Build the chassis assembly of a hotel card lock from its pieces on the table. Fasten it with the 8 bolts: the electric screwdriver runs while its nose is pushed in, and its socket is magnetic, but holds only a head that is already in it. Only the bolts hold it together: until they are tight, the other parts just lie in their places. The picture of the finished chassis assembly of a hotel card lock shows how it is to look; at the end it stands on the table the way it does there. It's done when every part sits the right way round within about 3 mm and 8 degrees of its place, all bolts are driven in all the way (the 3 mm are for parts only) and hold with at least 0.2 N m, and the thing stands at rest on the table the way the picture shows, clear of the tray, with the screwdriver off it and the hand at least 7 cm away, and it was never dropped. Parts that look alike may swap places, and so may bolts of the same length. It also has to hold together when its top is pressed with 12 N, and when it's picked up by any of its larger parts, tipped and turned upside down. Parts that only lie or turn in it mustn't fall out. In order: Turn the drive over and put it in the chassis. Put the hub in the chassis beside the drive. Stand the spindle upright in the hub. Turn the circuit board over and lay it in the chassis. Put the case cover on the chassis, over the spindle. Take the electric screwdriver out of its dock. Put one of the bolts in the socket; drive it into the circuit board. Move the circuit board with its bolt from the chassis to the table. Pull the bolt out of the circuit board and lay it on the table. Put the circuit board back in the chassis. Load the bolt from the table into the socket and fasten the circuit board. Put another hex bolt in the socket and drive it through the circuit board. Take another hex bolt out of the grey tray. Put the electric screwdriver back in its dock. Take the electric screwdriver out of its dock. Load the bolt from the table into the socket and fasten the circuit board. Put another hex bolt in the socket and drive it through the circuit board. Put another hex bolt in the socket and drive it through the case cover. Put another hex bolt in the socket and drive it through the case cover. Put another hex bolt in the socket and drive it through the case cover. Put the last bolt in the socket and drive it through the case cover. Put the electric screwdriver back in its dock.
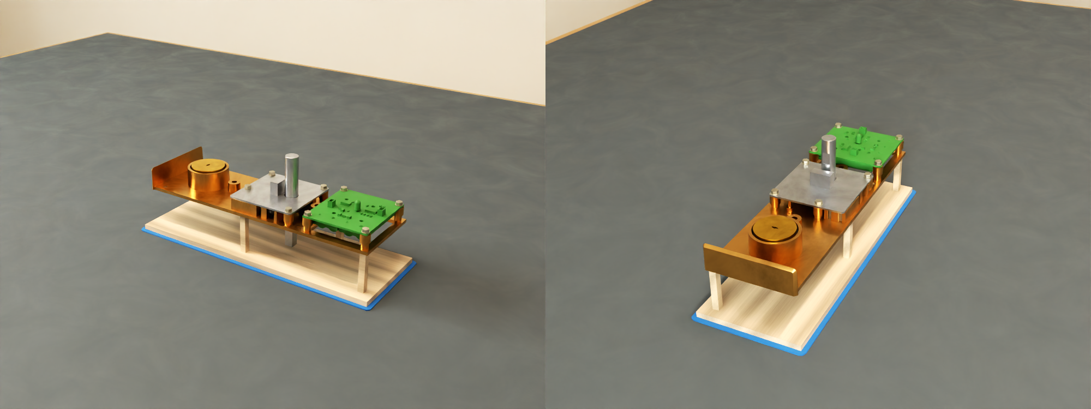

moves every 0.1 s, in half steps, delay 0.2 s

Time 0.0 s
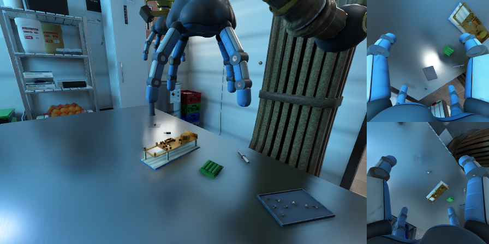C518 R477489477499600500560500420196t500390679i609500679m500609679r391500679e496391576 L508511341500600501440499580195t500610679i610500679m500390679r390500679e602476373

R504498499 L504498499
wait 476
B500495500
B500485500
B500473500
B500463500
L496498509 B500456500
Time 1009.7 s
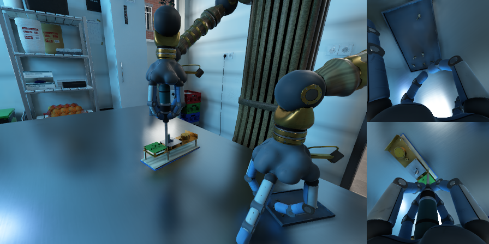C518 R484539390496600501440498420021t500479674i521500674m500520675r480499675e483486494 L556581334501600499567499426008t500514663i644500660m500486663r354500657e651466338

Rt501522486
Rt501521486
Rt501522486
Rt501522486
Rt501522486
Rt501522485
Rt501522485
Rt501522485
Rt501522485
Rt501522485
R501500504t501522485m501471480
R500504502t501522485
R501508504t501522485
R501508504t501522485
Rt501522485r530500479
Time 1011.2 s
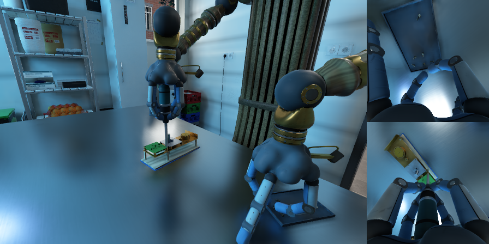C518 R484540390496600501440498420021t500479675i521500674m500520675r480499675e483486494 L556581334500600499567499426008t500514663i644500660m500486663r354500657e651466338

R500506502t501522485
Rt501522485
R501506504t501522485m500471480
Rt501522485
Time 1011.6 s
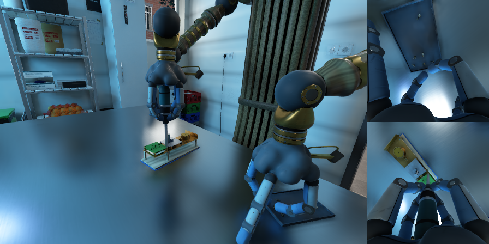C518 R484540390496600501440499420021t500479675i521500674m500520675r480499674e483486494 L556581334500600499567499426008t500514663i644500660m500486663r354500657e650466338

R503506504t501522485
Rt501522485
R501506504t501522485
R501508504t501522485
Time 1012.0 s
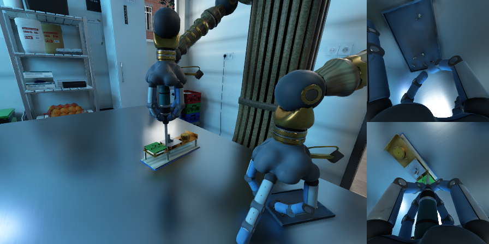C518 R484540390496600501440498420021t500479675i521500674m500520675r480499675e483486494 L556581334500600499567499426008t500514663i644500660m500486663r354500657e650466338

Rt501522485
Rt501522485
Rt501522485
Rt501522485
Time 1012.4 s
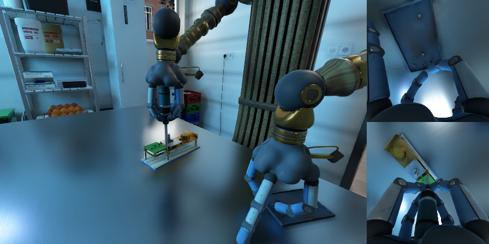C518 R484541390496600501440498420021t500479675i521500674m500520675r480499674e483486494 L556581334500600499567499426008t500514663i644500660m500486663r354500657e650466338

R503508504t501522485
Rt501522485
Rt501522485
Rt501522485
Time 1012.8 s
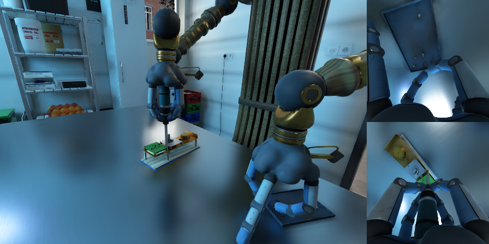C518 R484541390496600501440498420021t500479675i521500674m500520675r480499674e483486494 L556581334500600499567499426008t500514663i644500660m500486663r354500657e650466338

Rt501522485
Rt501522485
R501508504t501522485
Rt501522485
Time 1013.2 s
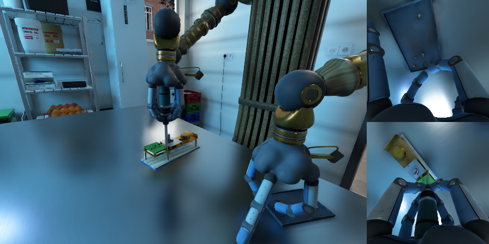C518 R484541390496600501440498420021t500479675i521500674m500520675r480499674e483486494 L556581334500600499567499426008t500514663i644500660m500486663r354500657e650466338

Rt501522485
Rt501522485
Rt501522485
Rt501522485
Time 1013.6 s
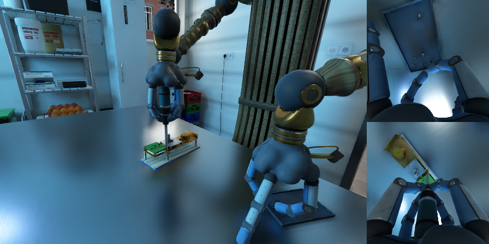C518 R484541390496600501440498420021t500479675i521500674m500520675r480499674e483486494 L556581334500600499567499426008t500514663i644500660m500486663r354500657e650466338

R503508504t501522485
Rt501522485
R501508504t501522485
Rt501522485
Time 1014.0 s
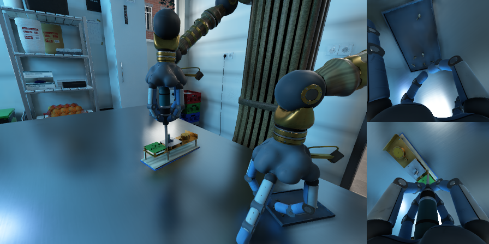C518 R484541390496600501440498420021t500479675i521500674m500520675r480499674e484486494 L556581334500600499567499426008t500514663i644500660m500486663r354500657e650466338

Rt501522485
Rt501522485
Rt501522485
Rt501522485i470503479m496471480r529497479
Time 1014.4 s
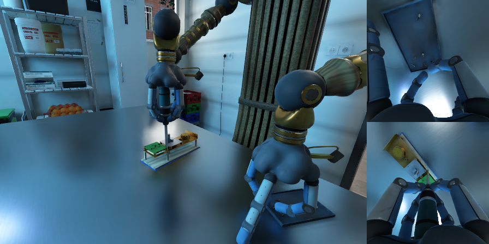C518 R484541390496600501440498420021t500479675i521497674m503520675r481501674e483486494 L556581334500600499567499426008t500514663i644500660m500486663r354500657e650466338

Rt501522485i469505479m493471480r527496480e652610464
Rt502522485i470503479m496471480r528497480
R503516516t502522485r529498479
Rt502521486m499470479
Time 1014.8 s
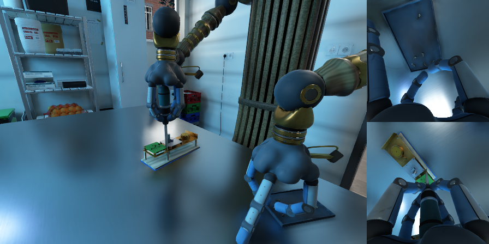C518 R484540388497600500441498419021t500480674i521500674m500520675r480499674e495495490 L556581334501600499567499426008t500514663i644500660m500486663r354500657e650466338

Rt502520486m499469478
Rt502520486m497468478
Rt502520487i469503479m494468478r528494481
R501508506t502520487
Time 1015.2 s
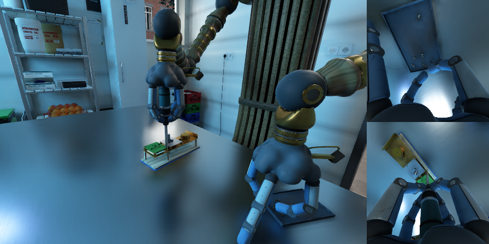C518 R484541390496600499441497420021t500481674i522500674m503521676r481501674e503501490 L556581334500600499567499426008t500514663i644500660m500486663r354500657e650466338

R501510506t502520486
Rt502520486 L500498502
Rt502520486
Rt502520486
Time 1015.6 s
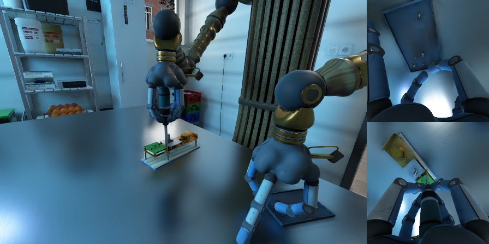C518 R484541390496600499440497420021t500480674i522500674m502521676r481501674e503501490 L556581334500600499567499426008t500514663i644500660m500486663r354500657e650466338

Rt502520486i469502478
Rt502520486r528495480
Rt502520486
Rt502520486
Rt502520486
Rt502520486e528510486
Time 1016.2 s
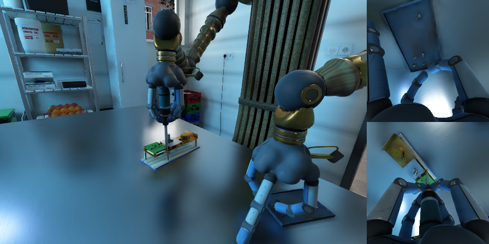C518 R484541390496600499440497420021t500480674i522501674m501521676r481500674e503501490 L556581334500600499567499426008t500514663i644500660m500486663r354500657e650466338

Rt502520486m496468477
Rt502520486
Rt502520486
Rt502520487r528496481
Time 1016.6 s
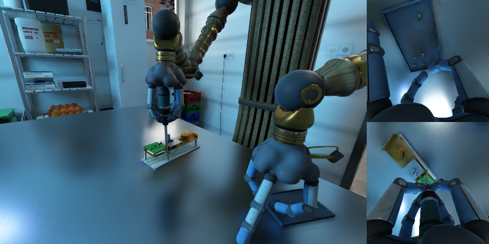C518 R484541390497600499440497420021t500480674i521501674m501521676r480500674e506502489 L556581334500600499567499426008t500514663i644500660m500486663r354500657e650466338

Rt502520487
Rt502520487
Rt502520487m497468477
Rt502520487
Rt502520487
Rt502520487
Rt502520487
Rt502520487
Rt502520487
Rt502520487
Rt502520487
Rt502520487
Rt502520487
Rt502519487
Rt502519487
Rt502519487
Rt502519487r527497482
Rt502519487
Rt502519487m497467476
Rt502519487
Rt503519487
Rt503519487i469501478
Rt503519487
Rt503519487
Rt503519487
Rt503519487
Rt503519487
Rt503519487i469501477
Rt503519487
Rt503519487
Rt503519487
Rt503519487
Rt503519487
Rt503519487
Rt503519487
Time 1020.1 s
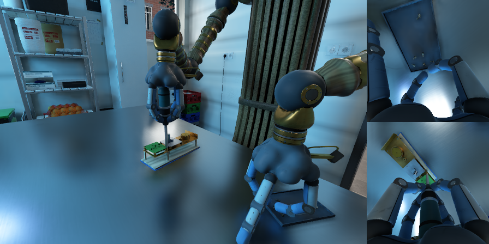C518 R484541390497600499440497420021t500480674i521501674m501521675r480500674e506502489 L556581334500600499567499426008t500514663i644500660m500486663r354500657e650466338

Rt503519487
Rt503519487
Rt503519487
Rt503519487m496467475
Rt503519487
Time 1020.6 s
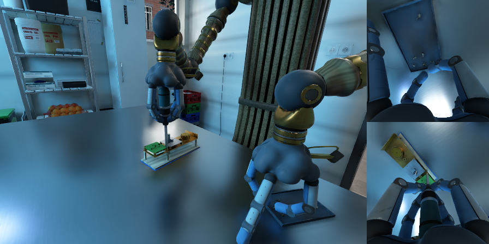C518 R484541390497600499440497420021t500480674i521501674m501521675r480500674e506502489 L556581334500600499567499426008t500514663i644500660m500486663r354500657e650466338

Rt503519487
Rt503519488r526497483
Rt503519488
Rt503519488
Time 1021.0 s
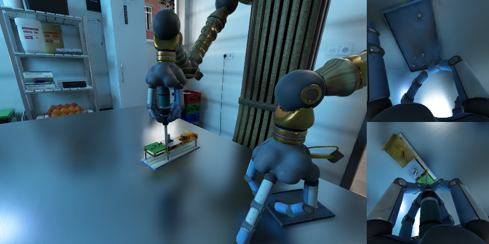C518 R484541390497600499440497420021t500480674i521501673m500521675r480500674e506502489 L556581334500600499567499426008t500514663i644500660m500486663r354500657e650466338

Rt503519487i468501477
Rt503519487
Rt503519487
Rt503519488
Rt503519488
Rt503519488
Rt503519488
Rt503519488
Rt503519488
Rt503519488
Rt503519488
Rt503519488
Rt503519488m497466475
Rt503519488
Rt503519488
Rt503519488
Rt503519488
Rt503519488
Rt503519488
Rt503519488r525498484
Rt503519488
Rt503519488
R502508508t503519488 L503500506
R502504508t503519488 L508500509
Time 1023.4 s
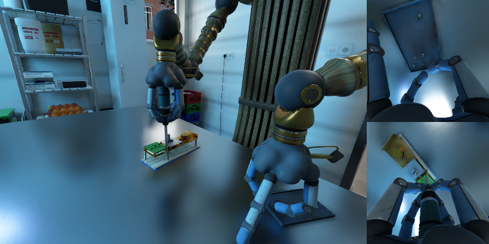C518 R484541390497600499440497420021t500480674i521501673m500521675r480500674e506502489 L556581334500600499567499426008t500514663i644500660m500486663r354500657e650466338

R501500506t503519488 L513504514
R501496506t503519488 L517506515
R503490507t503519488 L515508513
R503480507t503519488 L507508507
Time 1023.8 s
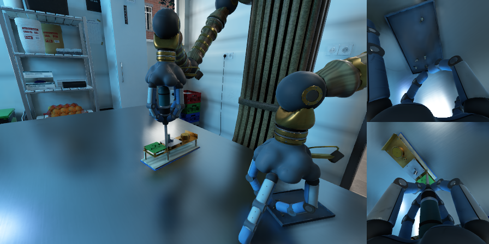C518 R484540390497600499440497420021t500480674i521501674m500521675r480500674e506502489 L559582336500600499567499426008t500514663i644500660m500486663r354500657e653467339

R501462506t503519487m497466474 L501506504
R501442504t503519487e464466485 L501504504
R502446502t503519487i469500477m499467475r526500483e446458492
R498458502t503519487i469499477e446460496 L500500502
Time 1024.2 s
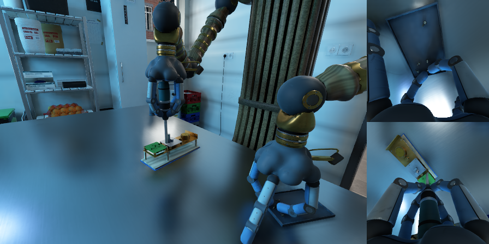C518 R484533390496600500440498420021t500480675i520501673m498521675r479498675e503500488 L559584337501600499567499426008t500514663i644500660m500486663r354500657e653468340

R498474502t503519487m500467475e465472497
Rt503519487
R503496504t503519487r527501483
Rt503519487m501467475
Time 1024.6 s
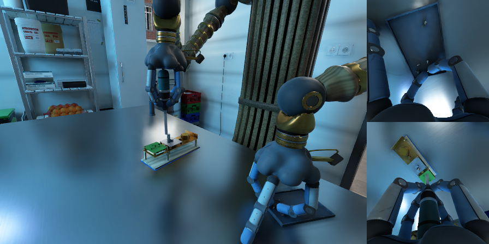C518 R484528390496600501440498420021t500480674i520501673m498520675r479498675e496494488 L559584336501600499567499426008t500514663i644500660m500486663r354500657e653468340

Rt503519487i469499477
Rt503519487
Rt503519487
Rt503519487i469499477r526502483
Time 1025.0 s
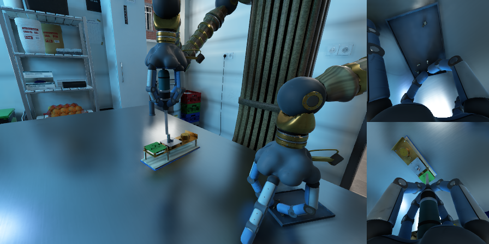C518 R484528390496600501440499420021t500480674i520501673m498520675r479498675e496494488 L559584336501600499567499426008t500514663i644500660m500486663r354500657e653468340

Rt503519488
Rt502519488i469498477m501467475
Rt502519488
Rt502519487
Rt502519487
Rt502519487
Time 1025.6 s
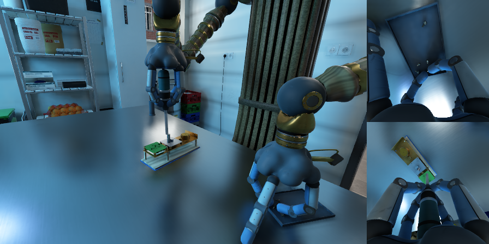C518 R484528390496600501440499420021t500479674i520501673m499520675r479499675e496494488 L559584336501600499567499426008t500514663i644500660m500486663r354500657e653468340

Rt502519487m501467475
Rt502519488
Rt502519488
Rt502519488
Rt502519488r526502483
Rt502519488
Rt502520488m502467475
Rt502520488
Rt502520487r526503483 Lt500495500i502500498m500505500
Rt502520487i469498477
Rt502519487 Lt500495500m500505500
Rt502519487 Lt500500499m500501499
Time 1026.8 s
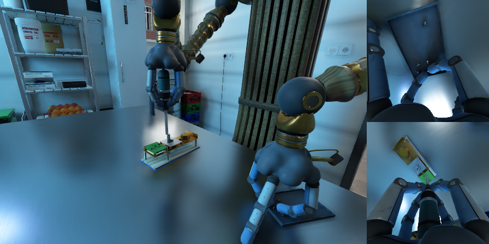C518 R484528390496600501440499420021t500480675i520500673m499520675r479499675e496494488 L559584336501600499567499426003t500511663i643500660m500488663r354500657e653468340

Rt502520487 Lt500500499i502500498m500501498r502500501
Rt502519488 Li501500499r502500502
Rt502519488 Lt500499499m500501499r502500502
Rt502519488i469498478 Lr504500503
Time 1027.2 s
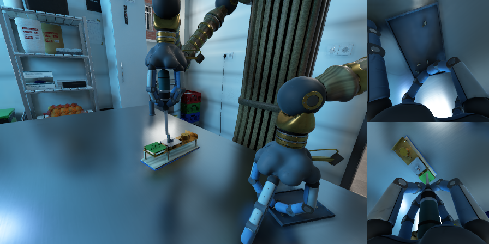C518 R484528390496600501440499420021t500480674i520500673m500521675r479499675e496494488 L559584336501600499567499426000t500510663i642500661m500490663r356500659e653468340

Rt502519488 L500494502i502500498r502500502
Rt502519488 L500490502
Rt502520488 L500488502i502500498r501500501
Rt502520488 Lr501500500
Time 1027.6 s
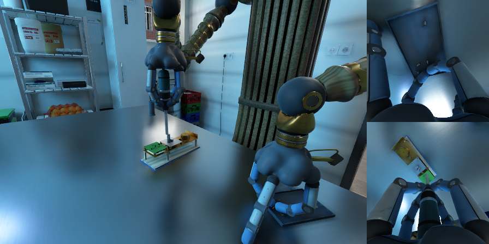C518 R484528390496600501440499420021t500480675i520500673m500520675r479499675e496494488 L559583336500600499567499426000t500510663i640500663m500490663r358500661e653467340

Rt502520487
Rt502520487 Lr501500500
Rt502520487 Lm500501500r501500501
Rt502520487
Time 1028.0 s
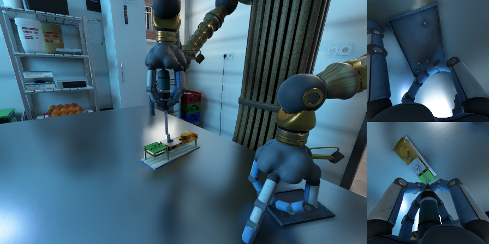C518 R484528390496600501440499420021t500480675i520500673m500521675r479499675e496494488 L559582336500600499567499426000t500510663i638500664m500490663r359500661e653467340

Rt502520487
Rt502520487
Rt502520487
Rt502520487
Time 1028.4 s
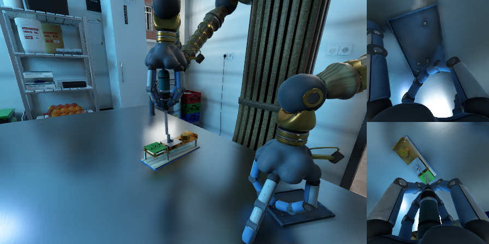C518 R484528390496600501440499420021t500480675i520500673m500521675r479499675e496494488 L559583336501600499567499426000t500510662i638500664m500490663r360500662e653467340

Rt502520487 L500496502
Rt502520487 L499492504
Rt502520487 L494486509t500499500
Rt502520487 L484486521
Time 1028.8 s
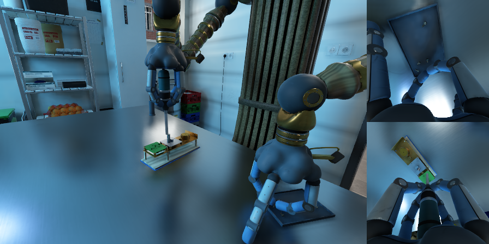C518 R484528390496600501440499420021t500480675i520500673m500521675r479499675e496494488 L559582336501600499567499426000t500510662i638500664m500490663r360500663e653467339

Rt502520487m502467475r527502483 L472488534m500502499
Rt502520487 L460494546e456508496
Rt502520487 L453496554
Rt502520487 L452498556
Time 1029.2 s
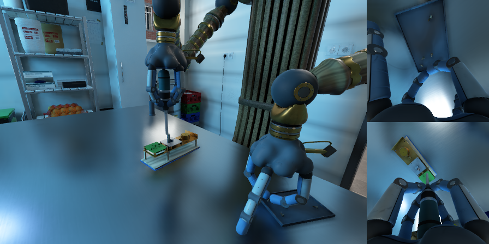C518 R484528390496600501440499420021t500480675i521500673m500521675r480499675e496494488 L554580341500600499567499426000t500510663i638500664m500490663r360500663e649468339

Rt502520487 L457502553
Rt502520487 L467508541
Rt502520487 L479514527
Rt502520487 L491518514
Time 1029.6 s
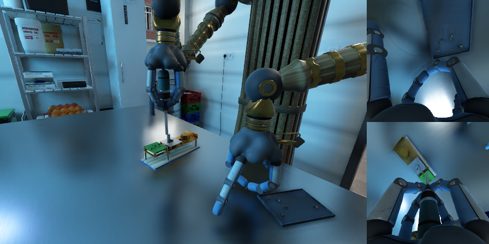C518 R484528390496600501440499420021t500480675i521500674m500521675r480499675e496494488 L545580353501600499567499426000t500510663i638500664m500490663r360500663e640472340

Rt502520487 L499516504
Rt502520487 L500508502
Rt502520487 L500504502
Rt502520487
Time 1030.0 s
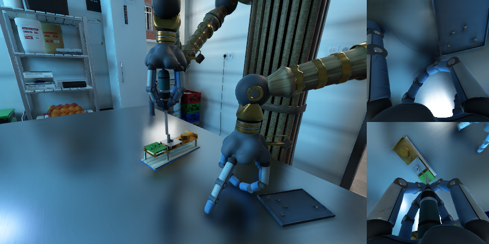C518 R484528390496600501440499420021t500480675i521500674m500521675r480499675e496494488 L543584355501600499567499426000t500510663i638500664m500490663r360500663e638474341

Rt502520487 Li503500498m500501499
Rt502520487 Lt500499500i501500499m500501500
Rt502520487 Lt500501500i499500500m500499500
Rt502520487 Lt500502500i499500501m500498500
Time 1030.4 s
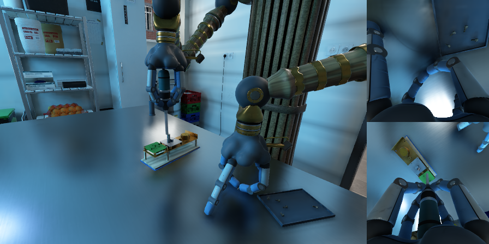C518 R484528390496600501440499420021t500480675i521500674m500521675r480499675e496494488 L543585355501600499567499426000t500510663i639500663m500490663r360500663e638474342

Rt502520487 Lt500503500i497500502m500497500
Rt502520487 Lt500503500i497500503m500496500
Rt502520487 Lt500503500i503500498r498500498
Rt502520487 Li501500500
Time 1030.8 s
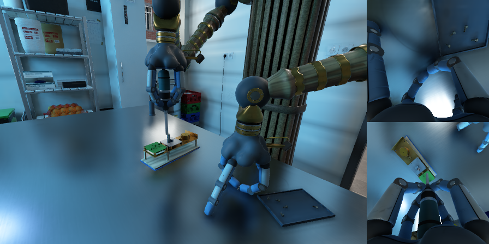C518 R484528390496600501440499420021t500480675i521500674m500521675r480499675e496494488 L543585355501600499567499426004t500512663i637500665m500488663r360500663e638474342

Rt502520487 Li504500497
Rt502520487 L500496500i504500497r497500498
Rt502520487i470499478 L498492498i505500495r497500498
Rt502520487 L493490497i505500496r497500498
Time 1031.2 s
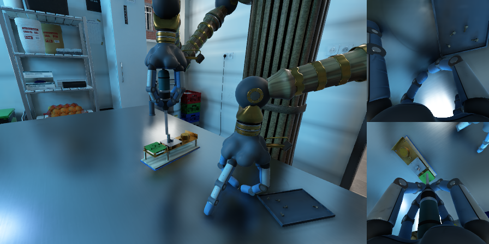C518 R484528390496600501440499420021t500480675i521500674m500521675r480499675e496494488 L543585355501600499567499426009t500515663i640500663m500486663r358500661e638474341

Rt502520487 L491490496
Rt502520487 L491492494r499500499
Rt502520487 L491496494i501500499
Rt502520487 L493496495
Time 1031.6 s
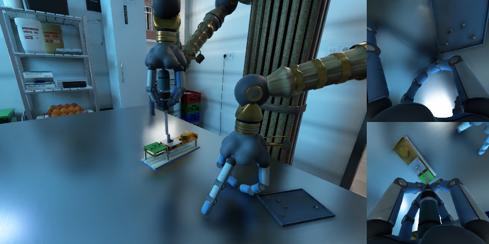C518 R484528390496600501440499420021t500480675i521500673m500521675r480499675e496494488 L541583353500600499567499426009t500515663i645500658m500486663r354500658e637473341

Rt502520487 L495496497r498500498
Rt502520487
Rt502520487
Rt502520486 Lr497500497
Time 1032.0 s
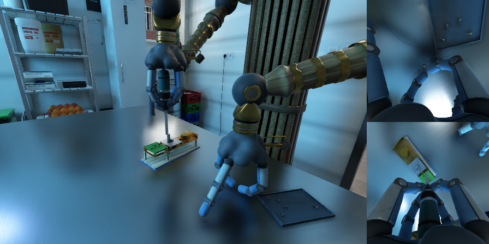C518 R484528390496600501440499420021t500480675i521500673m500521675r480499675e496494488 L539583352501600499567499426009t500515663i646500658m500486663r356500660e635473341

Rt502520487
Rt502520487
Rt502520487
Rt502520487
Rt502520487
Rt502520487
Rt502520487
Rt502520487
Rt502520487
Rt502520487
Rt502520487
Rt502520487r527501483
Rt502520487
Rt502520487
Rt502520487
Rt502520487
Rt502520487
Rt502520487
Rt502520487
Rt502520487
Rt502520487
Rt502520487
Rt502520487i470499479
Rt502520487
Rt502520487
Rt502520487
Rt502520487
Rt502520487
Rt502520487
Rt502520487
Rt502520487 L501500504
Rt502520487 L503502506
Rt502520487 L505506505
Rt502520487 L505508503
Rt502520487 L503508504
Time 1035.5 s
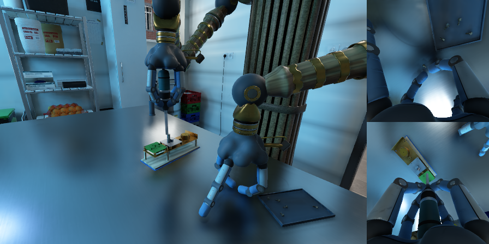C518 R484528390496600501440499420021t500480675i521500674m500521675r480499675e496494488 L540584352501600499567499426009t500515663i646500657m500486663r356500660e636474341

Rt502520487 L501506504
Rt502520487 L501502504
Rt502520487 L501502504r498500498
Rt502520486r527501482 Lt500495500m500505500
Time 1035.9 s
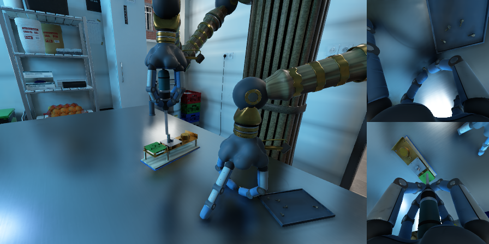C518 R484528390496600501440499420021t500480675i521500674m500521675r480499675e496494488 L540585352500600499567499426009t500514663i646500657m500486663r357500660e636474342

Rt502520486
Rt502520487 Lt500495500
Rt502520487 Lt500496501m500504501
Rt502520487 Lt500501500m500501500
Rt502520487 Lt500498498i496500503m500504497r499500499
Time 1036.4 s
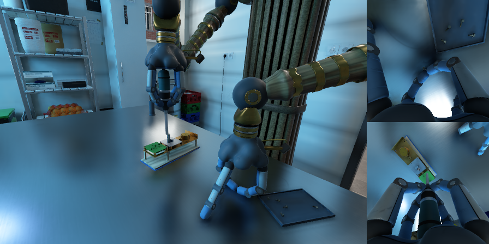C518 R484528390496600501440499420021t500480675i521500674m500521675r480499675e496494488 L540585352500600499567499426000t500509662i646500657m500491662r358500661e636474342

Rt502520487 L503500504t500496497i493500506m500506495r504500503
Rt502520487 L503494504i492500506r507500506
Rt502520487 L503490506i492500506r508500506
Rt502520487 L503490506t500497498i492500506r507500505
